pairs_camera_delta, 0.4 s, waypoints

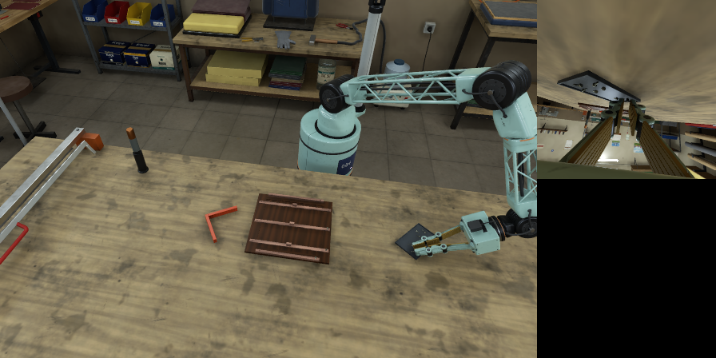R 553 251 1298, -90 32 30, 1 70 -71, 14. Base. Camera 1120, 0 -71 -70

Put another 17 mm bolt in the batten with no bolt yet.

position x=+0 y=-1 z=-1 rotation rx=+0.0 ry=+0.0 rz=-0.1 grip=-6 | base forward=+0 left=+0 turn_left=+0.0
